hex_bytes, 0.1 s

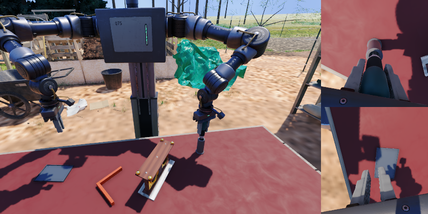R -470 426 591, 0 100 0, 26 0 -97, 16. L 212 514 670, 0 100 0, -88 0 -47, 34. Base. Camera 665, -1 48 88, 100 2 0

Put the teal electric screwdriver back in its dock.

800800800800800800DAF8037FF81D800800800C6A800800800
